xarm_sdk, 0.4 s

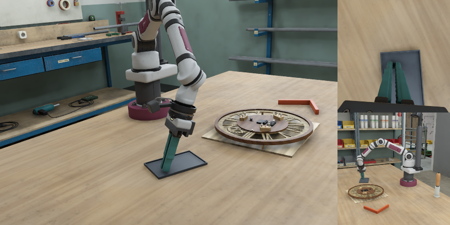R 381 -320 17, -17 -30 -94, -87 50 0, 6. Camera 939 -892 428, -65 69 -31, 74 67 -6
arm.set_servo_cartesian([381.5, -320.0, 17.2, -179.8, -20.0, -120.0])
arm.set_gripper_position(64)

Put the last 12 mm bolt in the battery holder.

arm.set_gripper_position(223)
